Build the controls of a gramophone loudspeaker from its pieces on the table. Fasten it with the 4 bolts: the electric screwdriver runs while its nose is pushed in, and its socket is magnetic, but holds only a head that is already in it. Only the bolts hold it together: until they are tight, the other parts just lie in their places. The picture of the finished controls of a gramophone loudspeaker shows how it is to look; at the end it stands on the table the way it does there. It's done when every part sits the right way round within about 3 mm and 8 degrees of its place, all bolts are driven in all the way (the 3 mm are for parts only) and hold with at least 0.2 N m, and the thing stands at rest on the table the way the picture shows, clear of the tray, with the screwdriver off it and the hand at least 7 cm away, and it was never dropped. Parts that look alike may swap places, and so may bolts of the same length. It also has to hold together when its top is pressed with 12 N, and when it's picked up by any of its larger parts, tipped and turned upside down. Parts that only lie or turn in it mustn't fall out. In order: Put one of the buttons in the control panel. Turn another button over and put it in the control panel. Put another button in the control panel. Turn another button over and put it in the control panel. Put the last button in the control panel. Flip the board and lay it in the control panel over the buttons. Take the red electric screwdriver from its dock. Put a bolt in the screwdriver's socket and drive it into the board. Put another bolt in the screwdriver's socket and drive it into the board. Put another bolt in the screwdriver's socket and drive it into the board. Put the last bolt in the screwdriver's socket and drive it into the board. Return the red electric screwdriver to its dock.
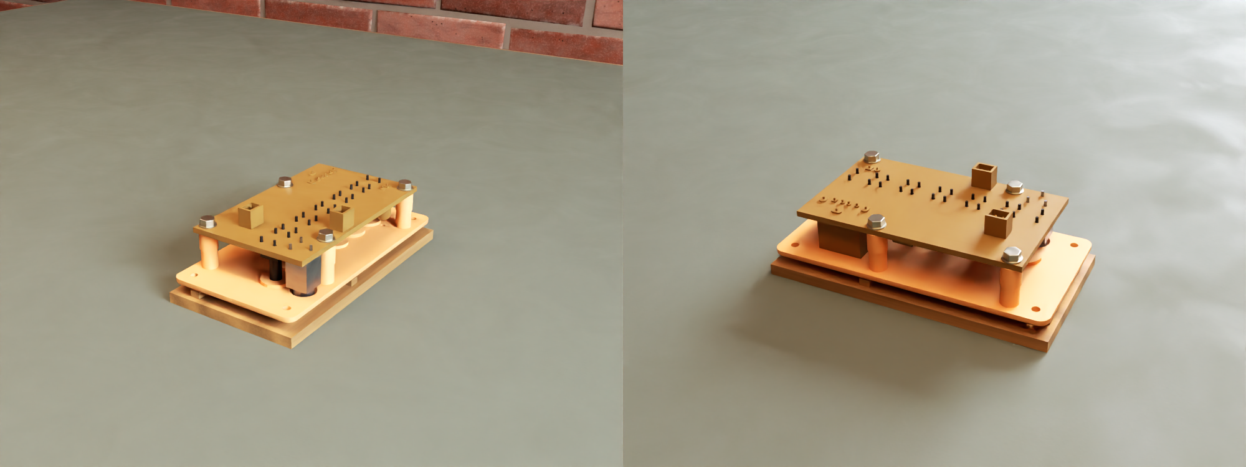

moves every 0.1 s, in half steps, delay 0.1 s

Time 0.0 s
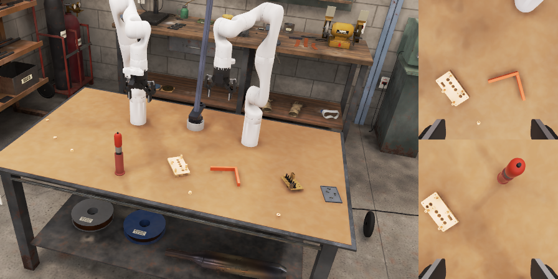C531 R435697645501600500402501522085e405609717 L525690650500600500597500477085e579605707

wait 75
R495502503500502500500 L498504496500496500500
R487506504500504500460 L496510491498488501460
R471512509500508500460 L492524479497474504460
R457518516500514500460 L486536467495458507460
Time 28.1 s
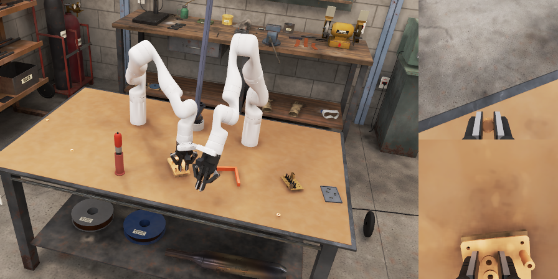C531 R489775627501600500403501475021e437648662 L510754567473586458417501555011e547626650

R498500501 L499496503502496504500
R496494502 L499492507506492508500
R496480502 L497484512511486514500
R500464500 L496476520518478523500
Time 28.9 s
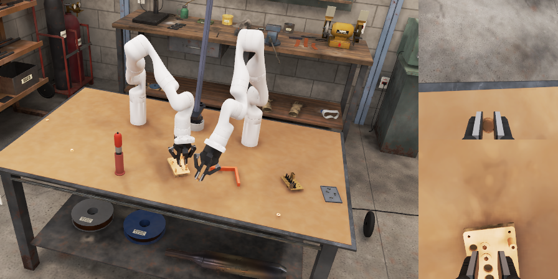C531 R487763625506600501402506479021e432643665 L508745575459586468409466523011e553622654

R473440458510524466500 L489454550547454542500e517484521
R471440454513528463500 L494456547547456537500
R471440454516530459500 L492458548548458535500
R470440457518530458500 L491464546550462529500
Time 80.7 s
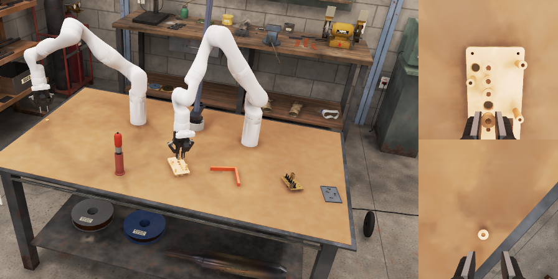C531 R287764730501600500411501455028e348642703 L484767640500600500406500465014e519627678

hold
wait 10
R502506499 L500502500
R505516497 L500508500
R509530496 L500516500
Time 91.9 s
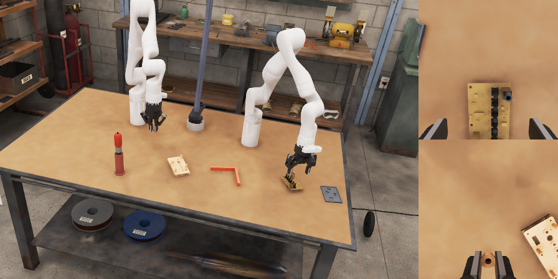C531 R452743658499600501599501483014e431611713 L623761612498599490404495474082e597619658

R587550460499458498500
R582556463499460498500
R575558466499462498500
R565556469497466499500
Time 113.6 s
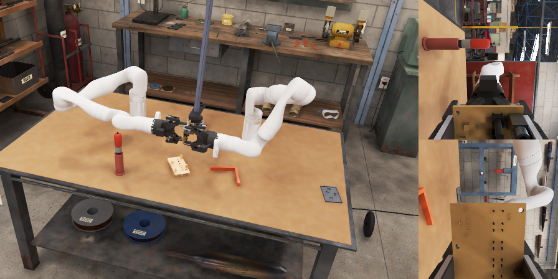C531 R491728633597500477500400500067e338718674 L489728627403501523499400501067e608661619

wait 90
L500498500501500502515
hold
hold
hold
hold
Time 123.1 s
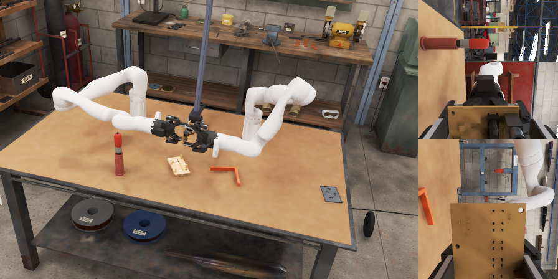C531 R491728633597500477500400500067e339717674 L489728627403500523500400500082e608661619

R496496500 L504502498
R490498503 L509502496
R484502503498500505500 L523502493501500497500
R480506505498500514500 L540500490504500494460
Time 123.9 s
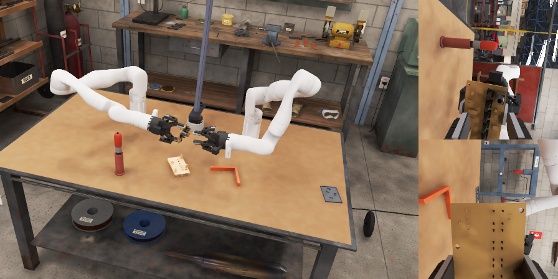C531 R486732635596519478520402503067e338696676 L504729624403509522490401493031e613654625

R497530499495494549500 L583508484517498472500
R497532499495492549500 L580508486518496473500
R499530498497492548500 L578510487518496473500
R499528498496490546500 L574508489518496473500
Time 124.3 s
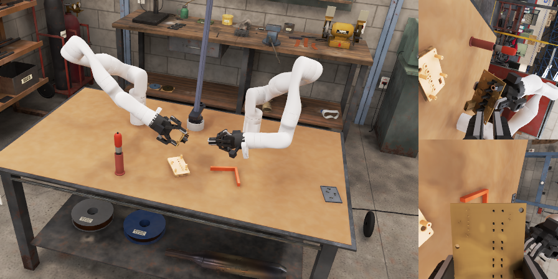C531 R485739635584550481552415508067e358655676 L522730620405524521471407479010e614643635

R499524498498490546500 L573508485517494476500
R498526501499490545500 L571508486516494477500
R498524501498490543500 L571508486515494475500
R496524502498488541500 L569510487516492477500
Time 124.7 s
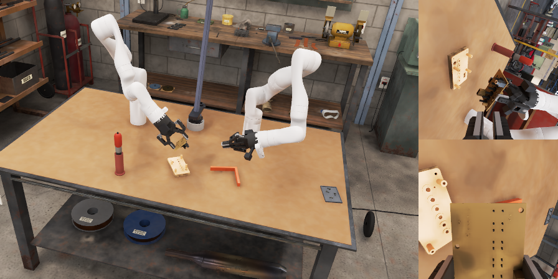C531 R485745635566574486575436514067e393628683 L537732618410538520457416466010e613635642

R496524502500488542500 L566512486514492478500
R496526502502488541500 L565512487514492478500
R498526501503486543500 L569512487513490476500
R498530501504484545500 L575516486515488475500
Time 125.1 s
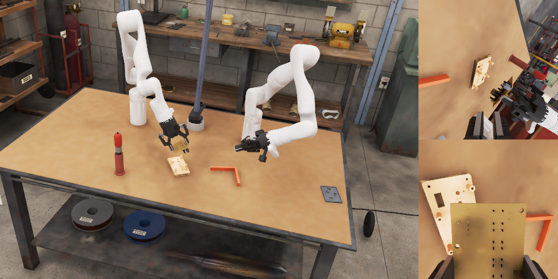C531 R485750635543590491589459521067e419621688 L552734615416551519447429454010e611631646

R500532500505484547500 L581516483514488473500
R498538501505484547500 L592520483517484470500
R498542501505486542500 L600522483517480467500
R498540501505488533500 L606522485517478465500
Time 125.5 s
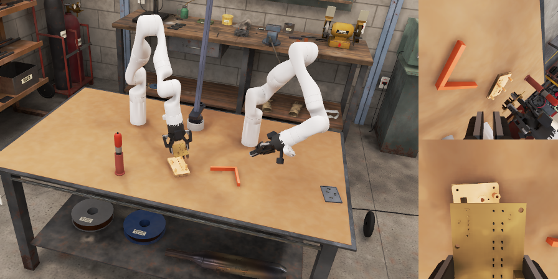C531 R484756635514599498594488531067e442624689 L571738611426565516440446440010e610629648

R498536501504492522500 L605522487517478465500
R499526503503496512500 L604522485515476466500
R501518502 L605524483514476464500
R500508500 L606522480512474465500
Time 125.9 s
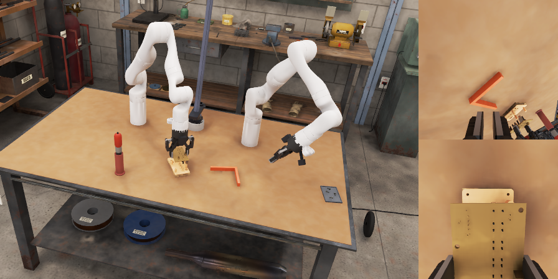C531 R484762635500600501594500535067e454630687 L593743608441580513442469425010e609628649

R501504502500498500500 L608522479510472466500
L609526481509472467500
L606526480509472467500
L605526478506470466500
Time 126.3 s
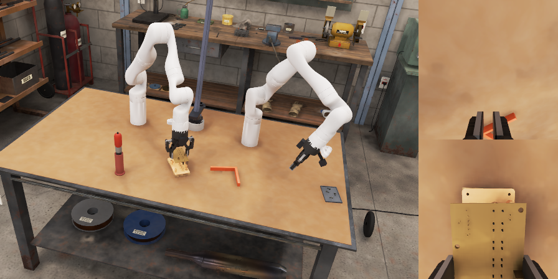C531 R484763635500600500593500536067e454631687 L616747604459591509454488412010e608629647

L607526477504468467500
L607528477502468468500
L604528481500470469500
L597528480499470470500
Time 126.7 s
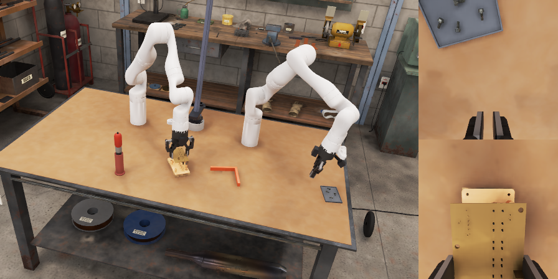C531 R484763635500600501593500536067e454631687 L639753600479598505474499403010e608632643

L589530482498472472500
L574528482496478478500
L557520486496484482500
L536514492498490487500
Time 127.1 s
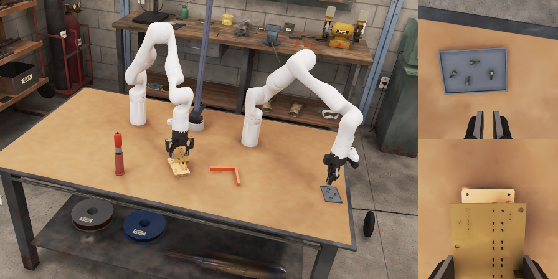C531 R484763635500600501593500536067e454631687 L657758597496600501493501400010e608636638

L517510494499494494500
L507506497
hold
L500500500
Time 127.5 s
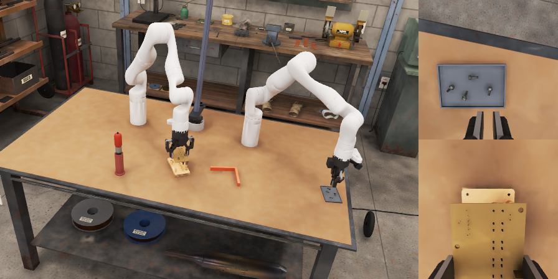C531 R484763635500600501593500536067e454631687 L661760595500600500497500400010e608638636

hold
R500500500
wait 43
R500502500 L500502500
R500508500 L498510501500502500500
R498514501 L498522501500506500500
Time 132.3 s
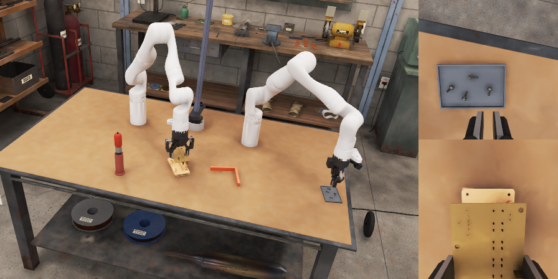C531 R484763635500600500593500536067e454631686 L661760596500600500497500400010e608638636

R498524501501502502500 L496540502500512500500
R500528500 L496552502500514500500
R500528500 L496560500500514500500
R500518500 L496554500500512500500
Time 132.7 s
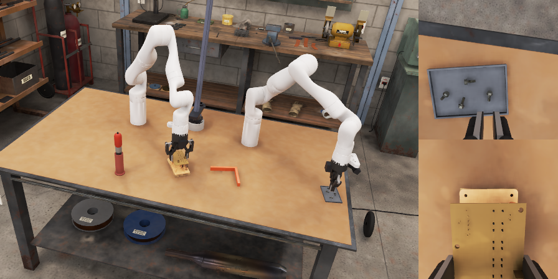C531 R484768636499600501594501535067e456633684 L660768596500600500489500401010e610641634

R500510500 L500538500499508498500
R499506498 L500526500
R501504497 L502514499
L501508502
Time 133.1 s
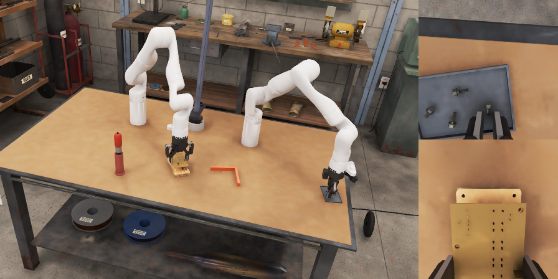C531 R484771635499600501594501535067e457635683 L659777595501600500483500401010e612645632

R502502499500498500500
R501500502
hold
R497502504
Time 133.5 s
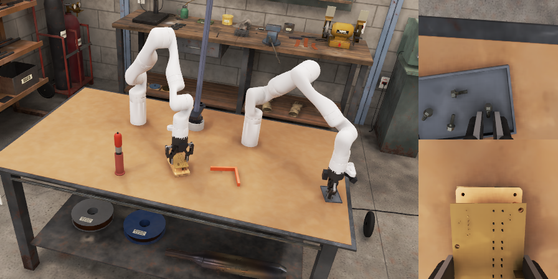C531 R484771635499600501593501536067e457635683 L659777596501600500483500401010e612646631

hold
R496502500501502502500
R499502498
R502504499
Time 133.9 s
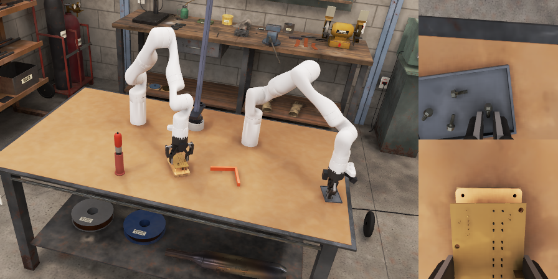C531 R484771635499600501594501535067e457635683 L659777596501600500483500401010e612645632

R503504501500502500500
R502504504
R500504504
R497502504503498501500
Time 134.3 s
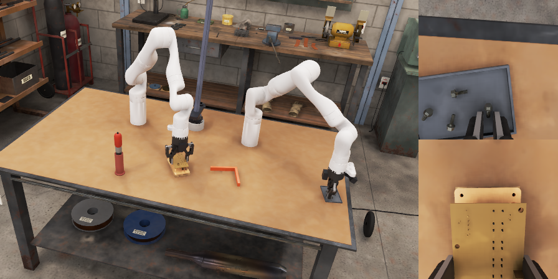C531 R484771635499600500594501534067e457635683 L659777596501600500483500401010e612645632

R497504499503496501500
R498504496
R503504496
R504504498
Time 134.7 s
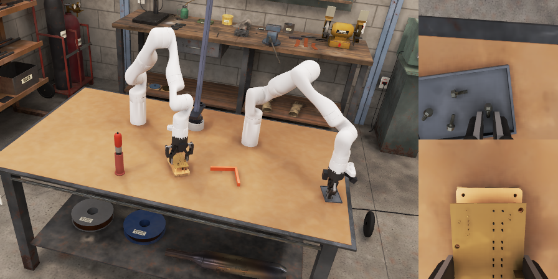C531 R484771635499600501593500536067e457635683 L659777596501600500483500401010e612645632

R503504501500502500500
R502504504
R499504503499502498500
R498504501
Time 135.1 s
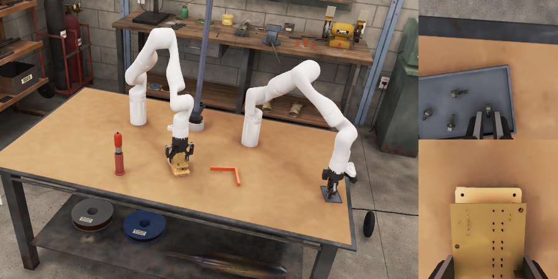C531 R484772635499600502594501535067e457636682 L659777596501600500483500401010e612645632

R501500497
R503500496
hold
hold
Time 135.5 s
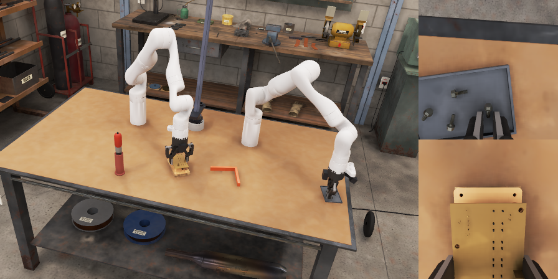C531 R484772636499600502594501535067e457636682 L659777596501600500483500401010e612645632

L500502500500500500495
L500502500500500500495
L500502500500500500495
hold
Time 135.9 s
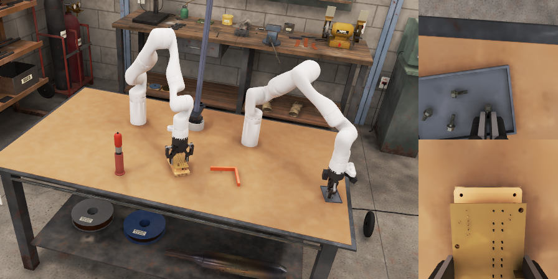C531 R484772636499600502594501535067e457636682 L659777596501600500483500401003e612646632

L500502500
hold
hold
hold
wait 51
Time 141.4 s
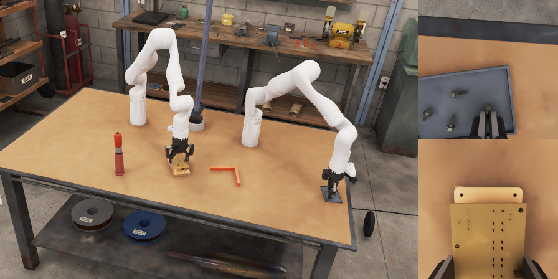C531 R484772635499600502594500535067e457636682 L660777596501600500483500401003e612646632

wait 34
R500500500500498500514
R500500500500498500511
R500500500500500500500
hold
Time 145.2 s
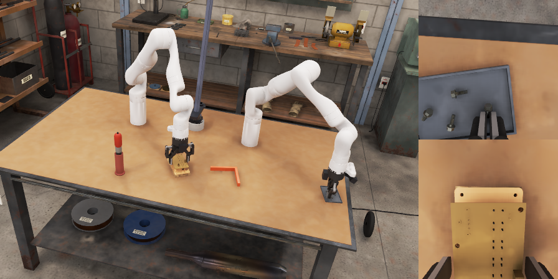C531 R484772635499600501593501536082e457636682 L660777596501600500483500401003e612646632

hold
hold
hold
R500494500
R500486500
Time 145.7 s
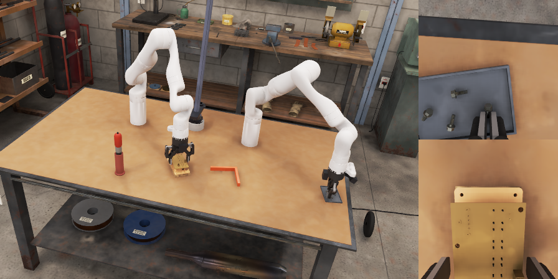C531 R484772635499600501594501535078e457636682 L660777596501600500483500401003e612646632

R499472498
R496460497500498500500
R487448495500490500500
R476440492500482500484
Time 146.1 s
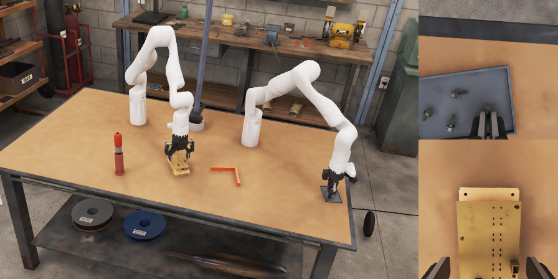C531 R484767635499600501593501536078e456633684 L660777596501600500483500401003e612646632

R459436489500474500500
R446436488500464500500
R431438486502456499500e421470507
R423438484502450499500e401474497
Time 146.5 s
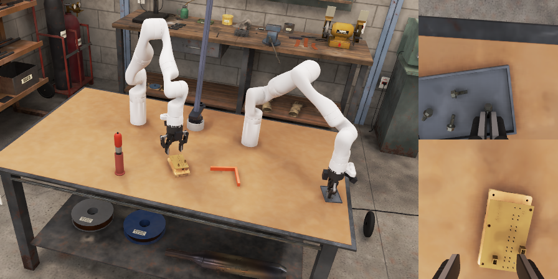C531 R476754633499600500585501553062e446626688 L660777596501600500483500401003e612646632

R417438480500448500500e388480494
R418440482500446500500e387486496
R414444482502446499500e390494497
R411448481502446499500e394500497
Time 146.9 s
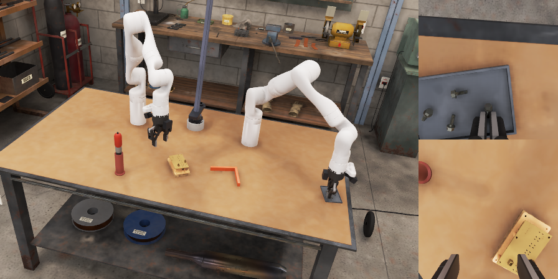C531 R459740630499600500558501581062e424621688 L660777596500600500483500401003e612646632

R411450481502448499500e397506498
R413452480502448499500e399514498
R413456480502448499500e398522496
R413460480502450499500e399528493
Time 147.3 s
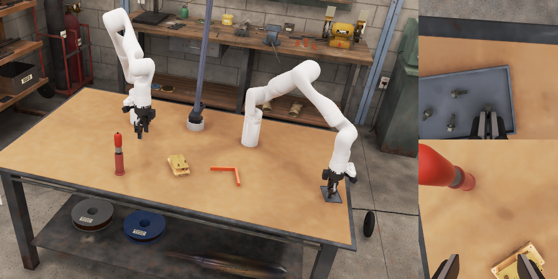C531 R440729626500600499522501598062e402622689 L660777596500600500483500401003e612646632

R417466480501452502500e406536490
R423474479503456501500e418540486
R437484484502464499500
R450492489502472499500e461520497
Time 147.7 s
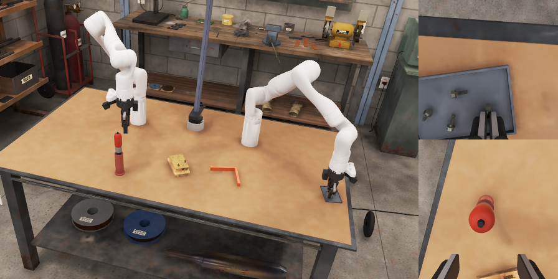C531 R422721622500600499486501599062e382628688 L660777596500600500483500401003e612646632

R472500493503480501500
R483506497501490502500
R495504498
L500502500
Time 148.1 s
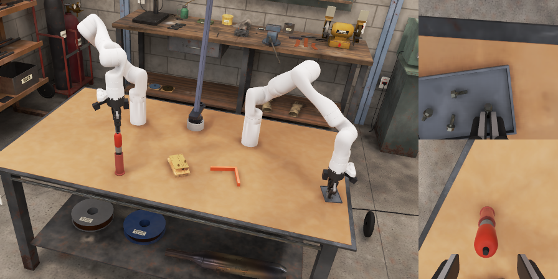C531 R415720620501600499471501596062e376631688 L660777596501600500483500401003e612646632

hold
hold
hold
hold
hold
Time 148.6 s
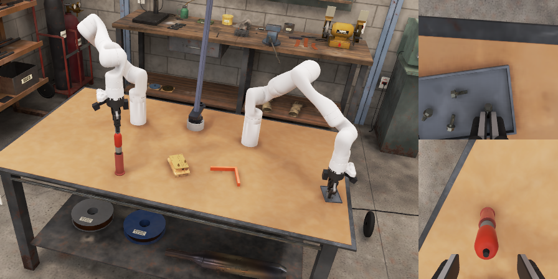C531 R415720620500600499471501596062e376631688 L660777596501600500483500401003e612646632

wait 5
R500500500500500500496
R500506500
R502514499
R502526499
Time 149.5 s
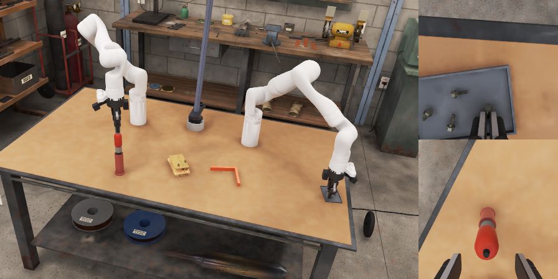C531 R415721620500600499471501596058e376631688 L660777596501600500483500401003e612646632

R502534499
R501544497
R501552497
R502552499
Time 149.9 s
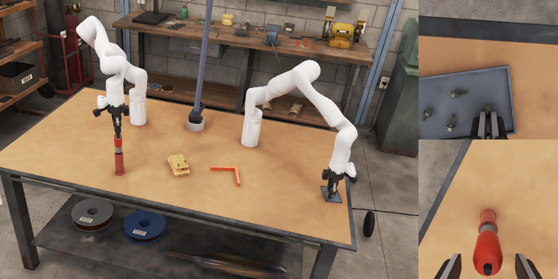C531 R415729619500600499471501596058e375633686 L660777596501600500483500401003e612646632

R499546498
R499534498
R501524502
R503510501
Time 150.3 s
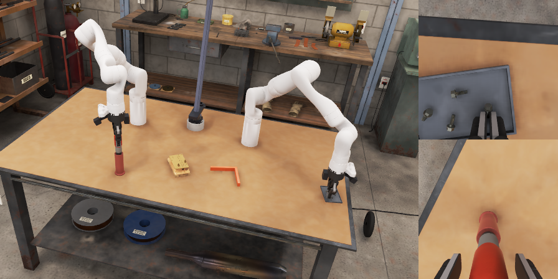C531 R415738619500600499471501596058e374636683 L660777596501600500483500401003e612646632

R500502500
hold
R500500500500500500460
R500500500500500500460
R500500500500500500460
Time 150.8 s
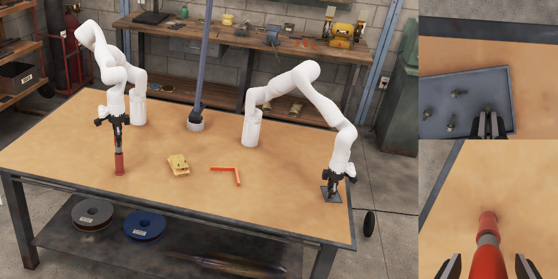C531 R415739619500600499471501596058e374636682 L660777596501600500483500401003e612646632

R500500500500500500460
R500500500500500500466
hold
hold
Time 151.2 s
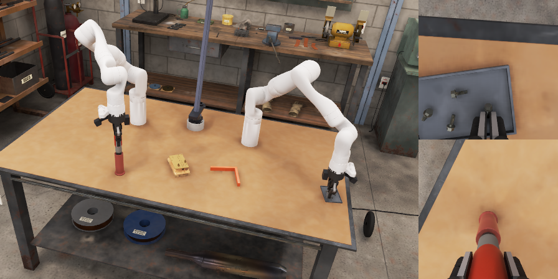C531 R415739619500600499471501596034e374636682 L660777596501600500483500401003e612646632

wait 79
R500494500e495504498 L500496500
R500488500 L500490500
R500474500 L496476500501504502500
R500460500 L487464500502510504500
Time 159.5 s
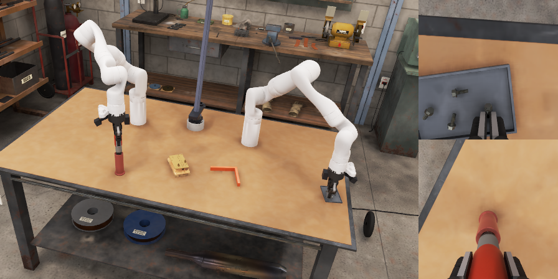C531 R415738619500600499471501596034e373637682 L659777596500600500483500401003e612645632

R502446499 L467456505503520505500
R500438500 L449454509504530509500
R499430498 L427458515507542514500
R498428501 L410466521510552520500
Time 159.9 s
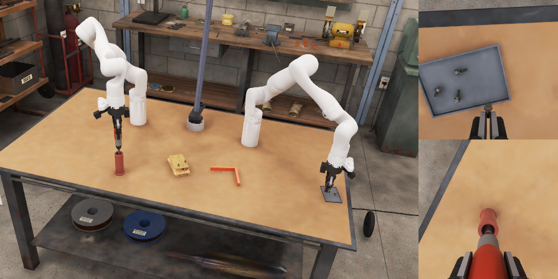C531 R415728619500600499471501596034e375633686 L653768597497600502470501405003e610640636

R501428502500498500500 L397470521509558522500
R504426500500496500500 L393472518505562524500
R517430503503488501500 L390472520504562527500
R532434507501478502500 L391474522503562530500
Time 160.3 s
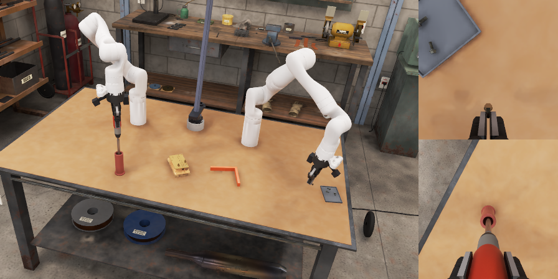C531 R415712619501600499469501595034e378629689 L632761601484598511434498425003e607634640

R550442511500468500500e523494493 L394476520500560531500
R564444518500458500500 L396480519499560534500
R577452523500448500500 L395482522497558535500
R587458525500440500500 L393482523495556536500
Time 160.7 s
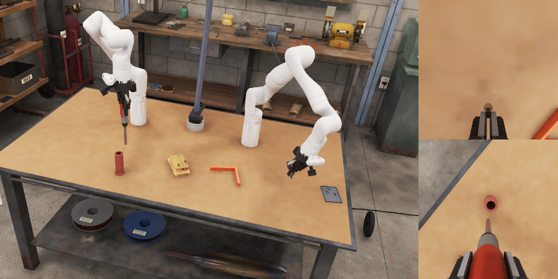C531 R425699622501600499449501586034e383628688 L610756605471593522410481462003e606632642

R590464526501438502500 L393480523491556537500
R593470528501436502500 L392478521490556540500
R596476529500436500500 L393480523489552541500
R598480528500438500500e547512469 L392480525487550542500
